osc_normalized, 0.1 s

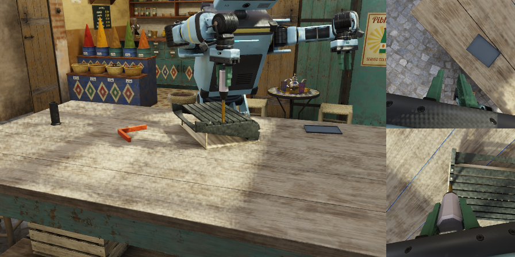R 651 -273 254, 1 0 -100, -92 -40 0, 34. L 485 371 255, 26 0 -96, 0 -100 0, 26. Base. Camera 1850 -704 498, -92 24 -32, 25 97 -1

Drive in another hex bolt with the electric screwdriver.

[0.000, 0.000, 0.000, 0.000, 0.000, 0.000, 1.00, 0.000, 0.000, 0.000, 0.000, 0.000, 0.000, 0.53, 0.000, 0.000, 0.000]
